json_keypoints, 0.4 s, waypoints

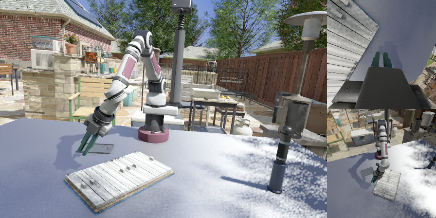R 397 -224 78, -9 -48 -87, -14 -86 49, 11. Camera 1064 57 396, -98 -1 -21, -3 100 7
{"arm": {"points": [406.7, -167.1, 183.4, 398.8, -211.1, 70.9, 394.3, -237.8, 86.0]}}

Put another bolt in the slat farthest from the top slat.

{"arm": {"points": [365.2, -145.5, 180.1, 339.5, -203.4, 77.0, 348.5, -228.1, 93.3]}}
